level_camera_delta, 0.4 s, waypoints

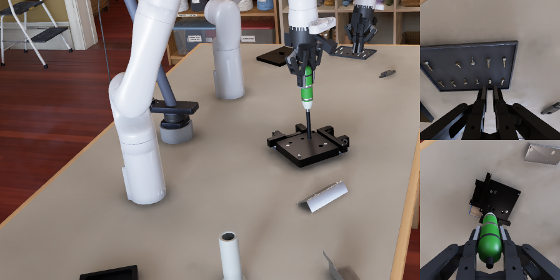R 181 639 1605, -1 100 0, -72 0 -70, 31. L 454 811 2283, -22 94 -26, 75 0 -66, 10. Camera 851, -5 44 90, 99 12 0

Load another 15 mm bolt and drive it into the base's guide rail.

R500508500500500500469 L500500500500500500500
